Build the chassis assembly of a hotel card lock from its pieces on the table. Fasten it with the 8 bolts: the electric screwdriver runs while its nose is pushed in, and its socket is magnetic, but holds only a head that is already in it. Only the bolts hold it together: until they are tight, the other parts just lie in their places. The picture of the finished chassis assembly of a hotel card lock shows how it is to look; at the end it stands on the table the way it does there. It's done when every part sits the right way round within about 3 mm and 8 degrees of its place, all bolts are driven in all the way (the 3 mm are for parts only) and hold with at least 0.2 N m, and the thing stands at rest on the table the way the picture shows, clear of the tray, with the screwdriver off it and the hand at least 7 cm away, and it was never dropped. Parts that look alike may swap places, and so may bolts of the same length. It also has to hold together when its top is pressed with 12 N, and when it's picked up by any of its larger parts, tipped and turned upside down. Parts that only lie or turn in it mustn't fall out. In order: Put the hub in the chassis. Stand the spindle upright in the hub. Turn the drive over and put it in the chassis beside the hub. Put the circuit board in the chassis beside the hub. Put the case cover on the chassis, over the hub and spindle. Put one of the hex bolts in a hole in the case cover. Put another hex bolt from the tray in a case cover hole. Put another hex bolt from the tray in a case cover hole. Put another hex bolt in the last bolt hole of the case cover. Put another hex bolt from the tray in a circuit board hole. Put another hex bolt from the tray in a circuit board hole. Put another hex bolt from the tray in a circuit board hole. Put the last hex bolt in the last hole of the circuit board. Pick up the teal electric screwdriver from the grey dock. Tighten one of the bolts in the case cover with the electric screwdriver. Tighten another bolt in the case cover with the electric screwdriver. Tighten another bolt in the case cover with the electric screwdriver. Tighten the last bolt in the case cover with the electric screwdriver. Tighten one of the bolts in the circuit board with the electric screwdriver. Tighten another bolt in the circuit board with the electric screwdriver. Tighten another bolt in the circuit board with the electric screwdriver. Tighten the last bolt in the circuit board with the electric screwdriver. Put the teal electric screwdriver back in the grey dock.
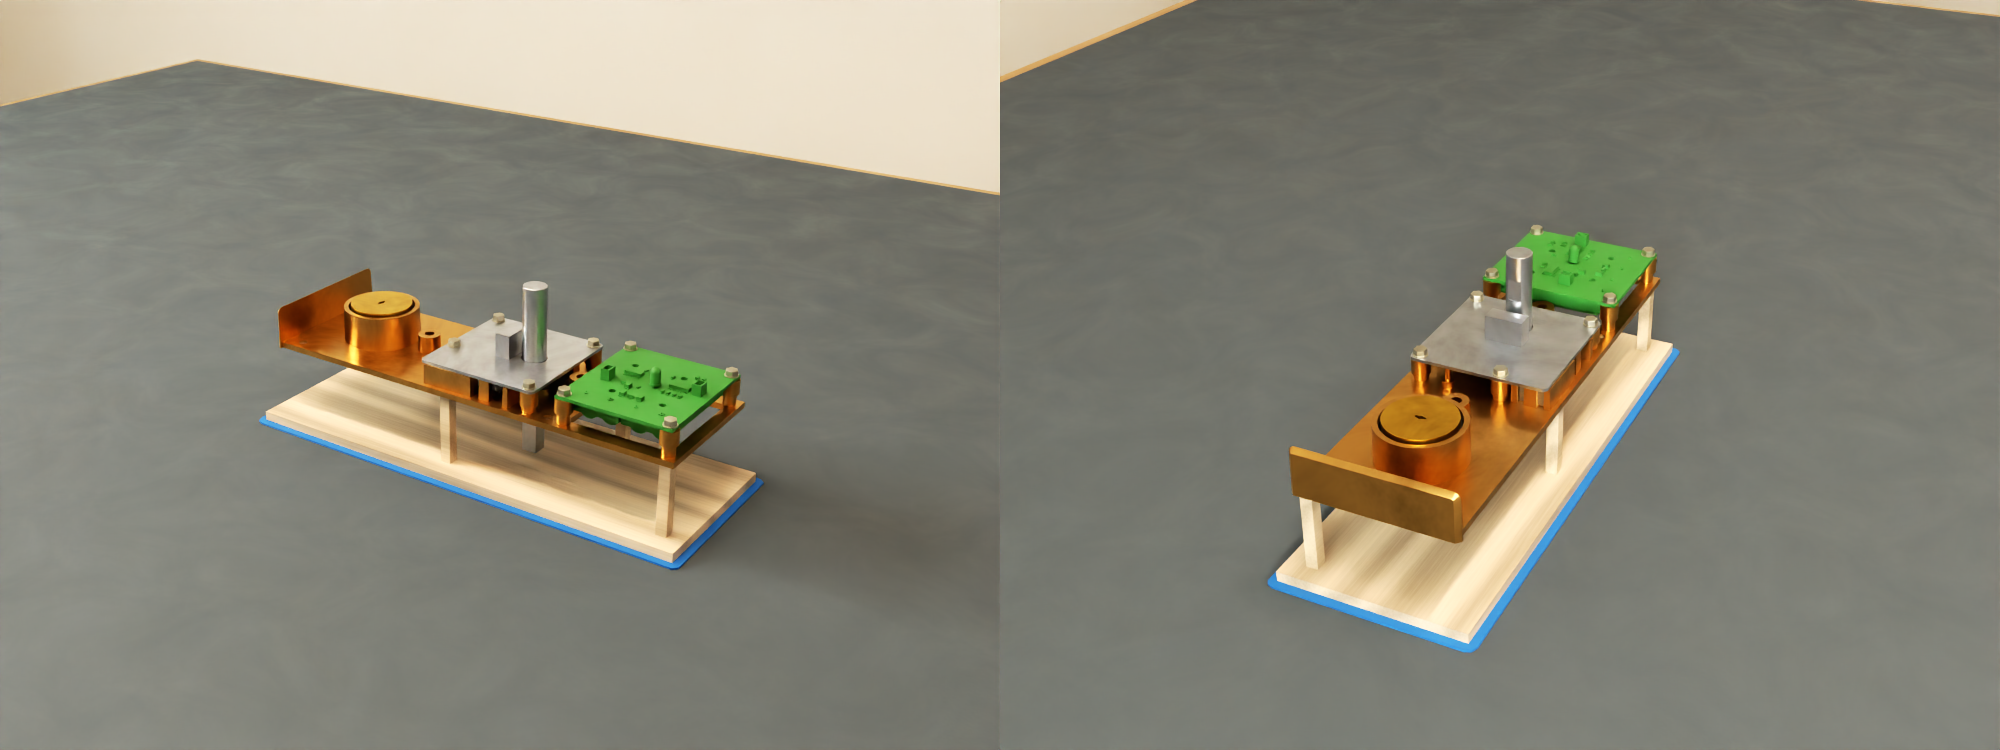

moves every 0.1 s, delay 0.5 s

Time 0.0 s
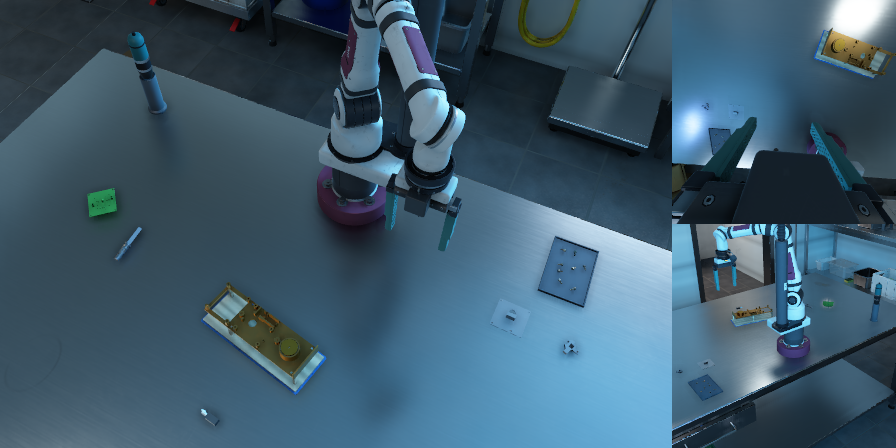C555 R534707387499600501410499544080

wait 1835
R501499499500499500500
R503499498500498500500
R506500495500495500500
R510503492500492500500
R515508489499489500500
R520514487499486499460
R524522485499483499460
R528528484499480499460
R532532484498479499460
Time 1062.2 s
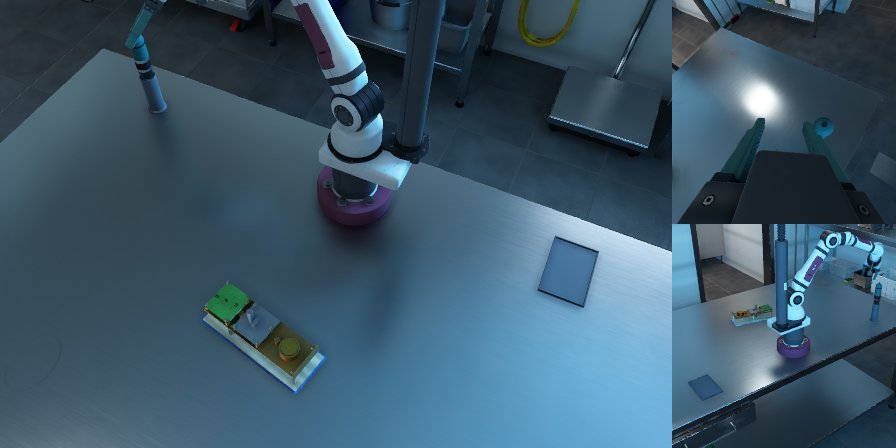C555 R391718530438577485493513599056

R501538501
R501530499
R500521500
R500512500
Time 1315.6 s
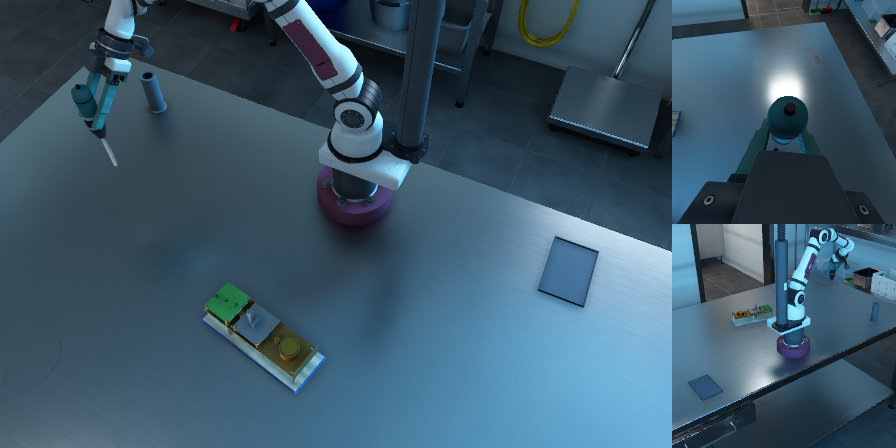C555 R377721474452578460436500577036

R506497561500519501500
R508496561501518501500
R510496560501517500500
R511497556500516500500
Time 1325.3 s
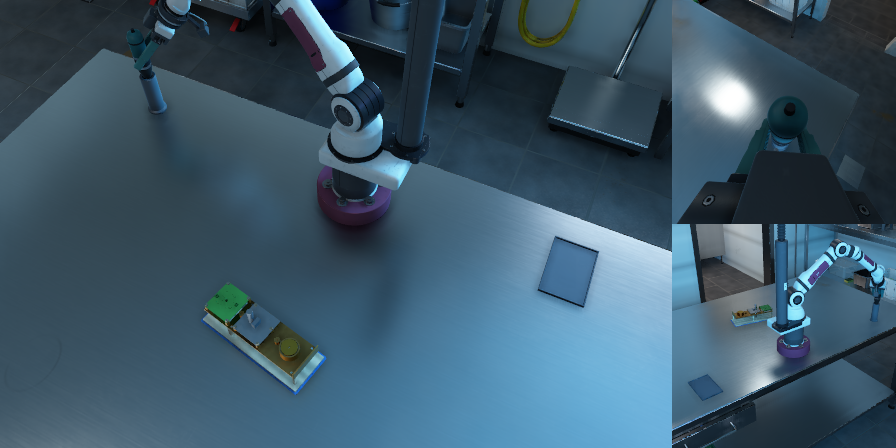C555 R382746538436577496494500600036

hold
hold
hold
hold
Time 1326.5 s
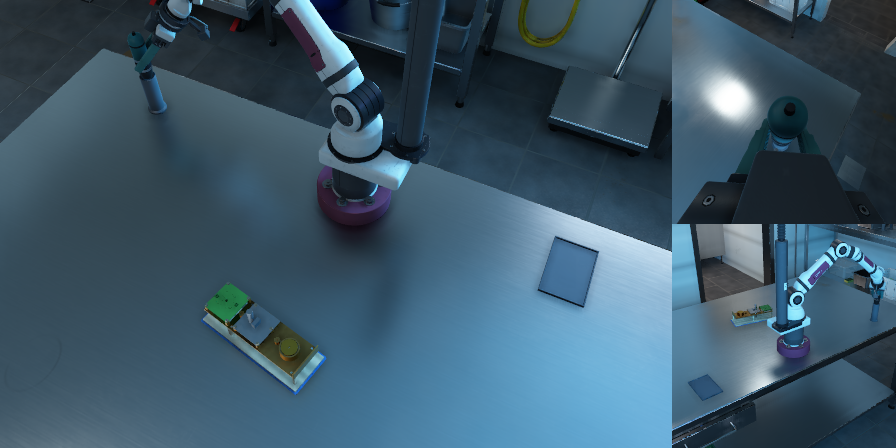C555 R382747538436577496494500600036

hold
hold
hold
hold
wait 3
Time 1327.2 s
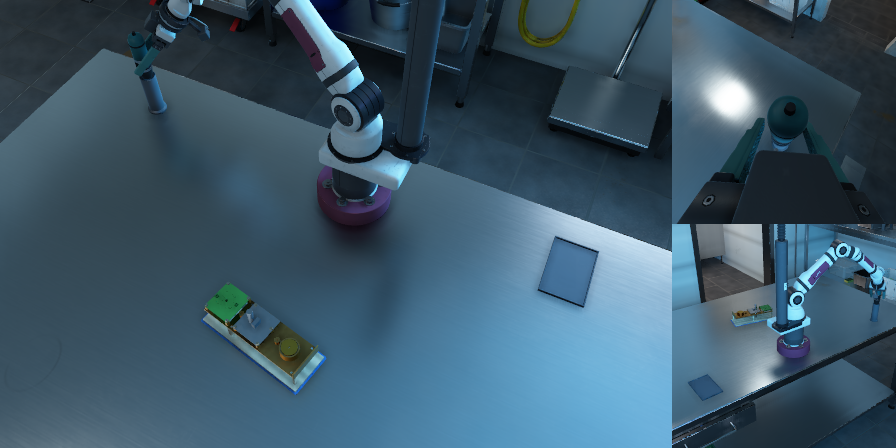C555 R382747538436577496494500600056

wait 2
R503499500
R506497500
R513495501
R519493502
R525491502
R528489501
R526490501
R521492501500500499500
R514495501
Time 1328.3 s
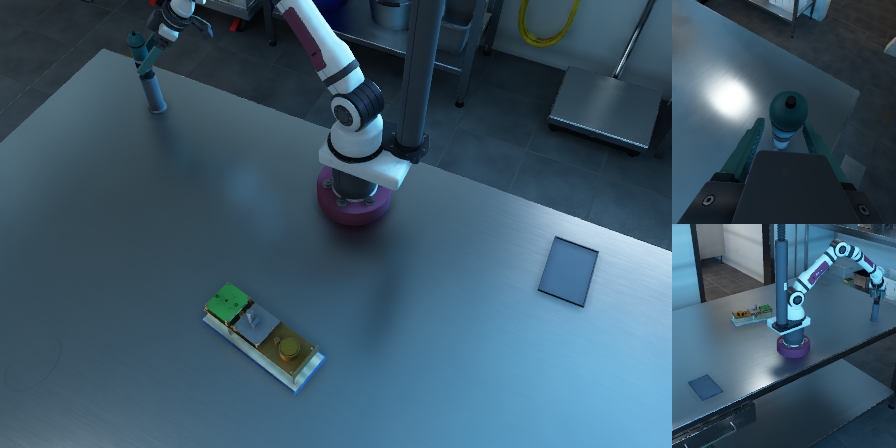C555 R387746539436577496494500600056

R509498500
hold
R502500500
hold
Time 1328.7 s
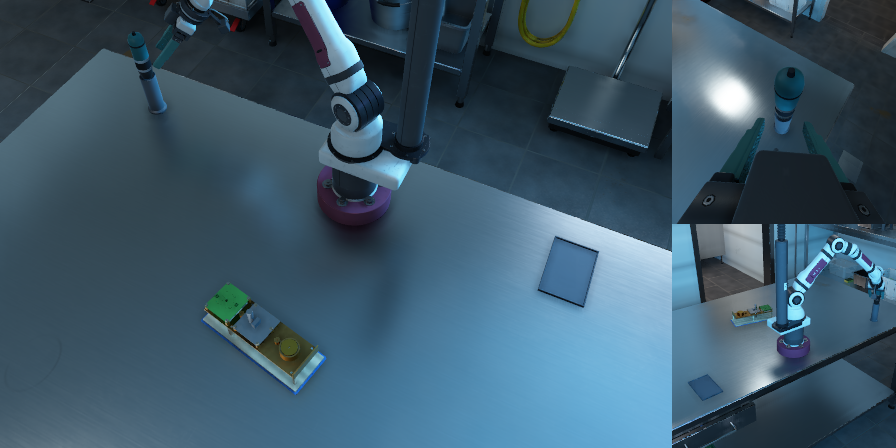C555 R397742539436577497494499600056

hold
hold
hold
hold
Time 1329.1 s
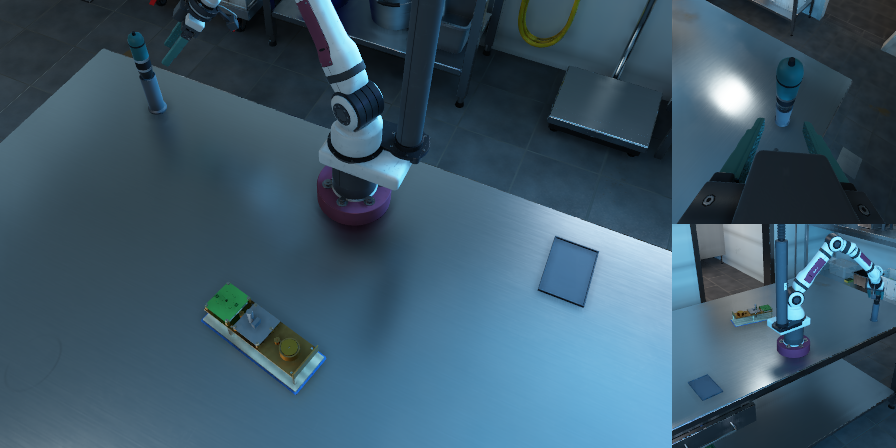C555 R400741539436577497494500600056

hold
hold
hold
hold
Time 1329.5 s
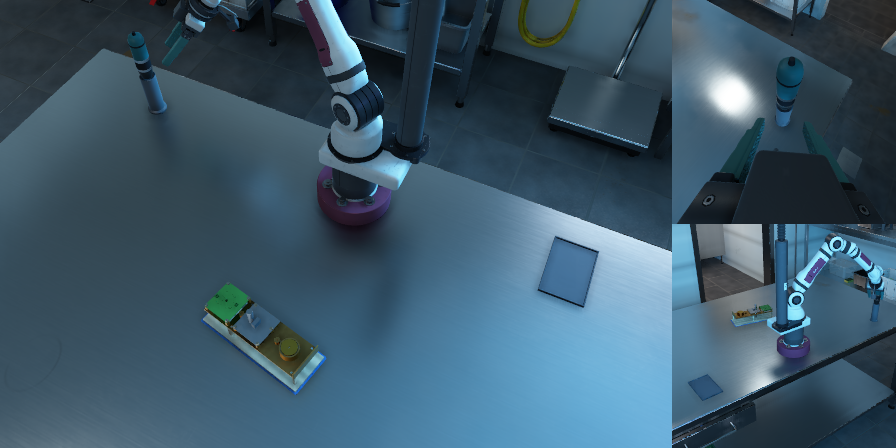C555 R400741539436577497494500600056

hold
hold
hold
hold
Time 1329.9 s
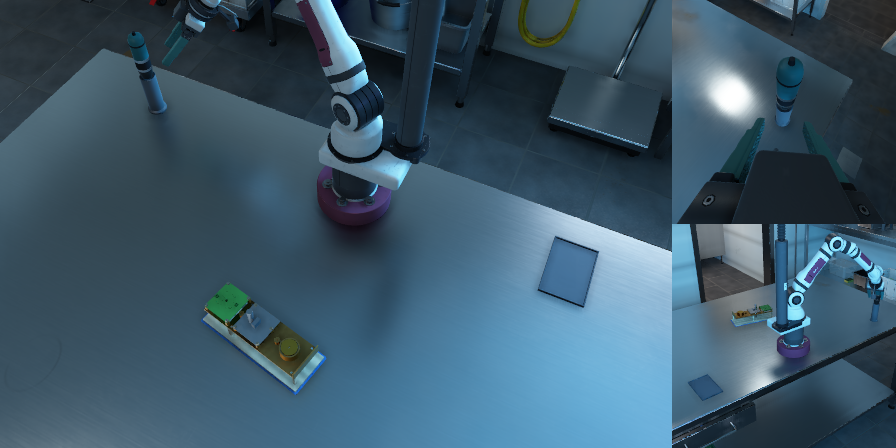C555 R400741539436577497494500600056

done
